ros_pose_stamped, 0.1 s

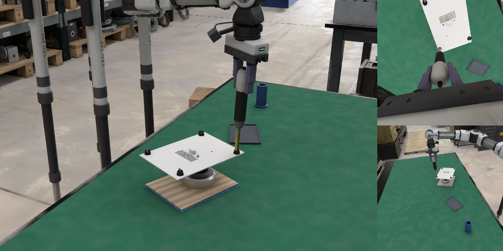R 749 -386 284, -4 0 -100, -87 50 3, 35. Base. Camera 1157 -1436 670, -43 81 -40, 88 47 -1
pose: {position: {x: 0.7489, y: -0.3859, z: 0.2838}, orientation: {x: 0.501, y: -0.865, z: -0.009, w: 0.016}}
gripper: {position: 0.0346}
base: {forward: 0.0000, left: 0.0000, turn_left: 0.000}

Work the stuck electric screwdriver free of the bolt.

pose: {position: {x: 0.7524, y: -0.3829, z: 0.2868}, orientation: {x: 0.501, y: -0.865, z: 0.002, w: 0.024}}
gripper: {position: 0.0246}
base: {forward: 0.0000, left: -0.0001, turn_left: 0.000}
